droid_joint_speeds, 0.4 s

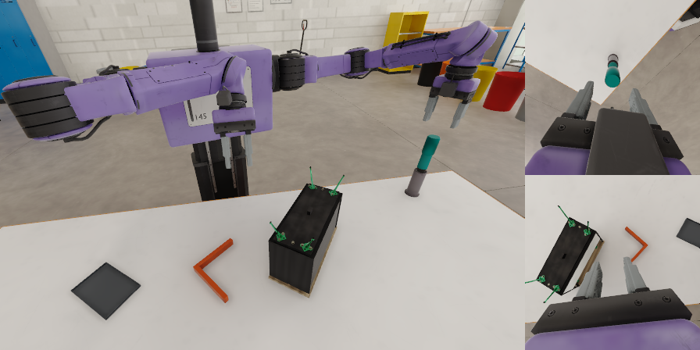R joints 99 17 94 131 -54 -135 -9, 342 -5 1043, 49 -9 -87, -18 -98 0, 40. L joints 97 104 97 92 -43 -130 -39, 343 632 1046, 1 -1 -100, -96 -28 -1, 66. Torso joints 759. Base. Camera 824 -102 1334, -79 25 -56, 33 94 -4

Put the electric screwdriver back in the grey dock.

[0.00, 0.00, 0.00, 0.00, 0.00, 0.00, 0.00, 0.58, 0.00, 0.00, 0.02, 0.00, 0.02, -0.04, 0.03, 0.29, 0.000, 0.000, 0.000, 0.000]
